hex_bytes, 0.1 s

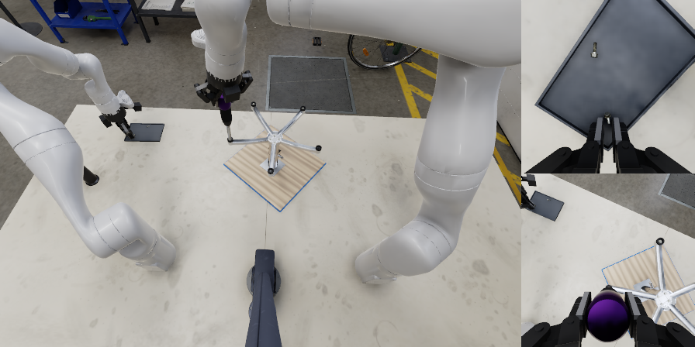R -94 438 483, -17 92 34, 92 2 39, 36. L -541 781 654, 1 100 0, 61 -1 -79, 8. Camera 1570, 0 86 51, 100 0 0

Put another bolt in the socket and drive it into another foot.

800800800800800800AFB800800800800800800FE8
